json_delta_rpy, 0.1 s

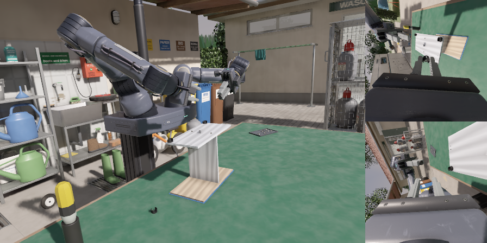R 411 -164 330, 0 95 -33, -10 -32 -94, 32. L 436 -15 308, 0 -85 -52, -5 52 -85, 19. Base. Camera 929 -908 436, -61 76 -23, 79 61 -7

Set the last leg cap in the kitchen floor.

{"right": {"position": {"x": 2.0, "y": -24.6, "z": -5.5}, "rotation": {"roll": -4.6, "pitch": 1.2, "yaw": -0.7}}, "left": {"position": {"x": 6.3, "y": -9.2, "z": -6.4}, "rotation": {"roll": 7.5, "pitch": 0.5, "yaw": 0.4}, "grip": 0.00}}
